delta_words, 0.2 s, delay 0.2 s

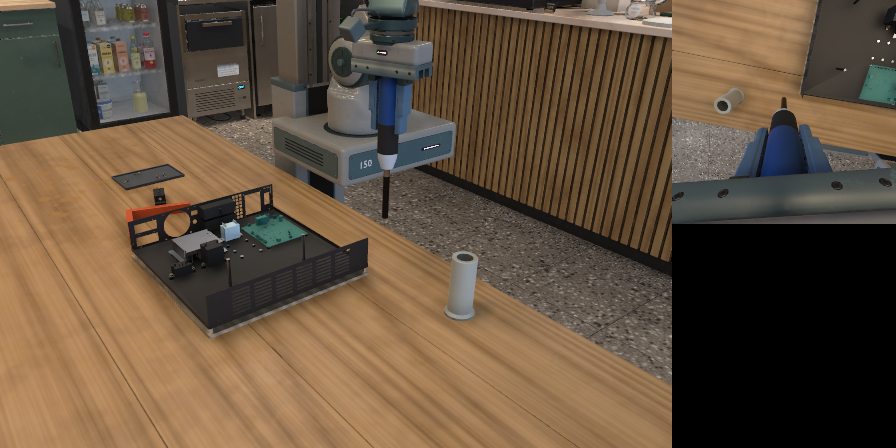R 80 258 887, 0 100 -1, -78 1 62, 32. Base. Camera 1304, 0 43 90, 100 0 0

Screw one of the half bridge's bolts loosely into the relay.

R left 83 down 2 away 60 cw 9 close 32 B500500500
